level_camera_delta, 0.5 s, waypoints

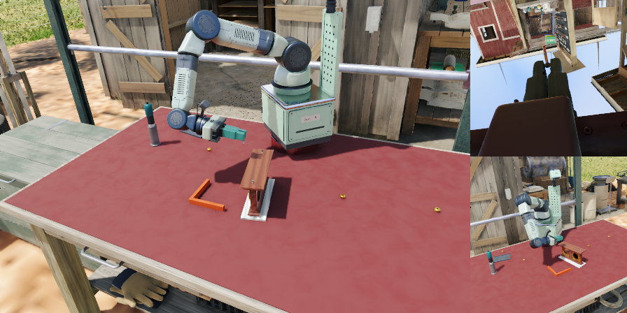R -16 545 1082, 93 16 -33, 33 1 94, 6. Camera 760, -3 50 87, 100 7 0

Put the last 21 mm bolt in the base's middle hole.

R543533481497476487494
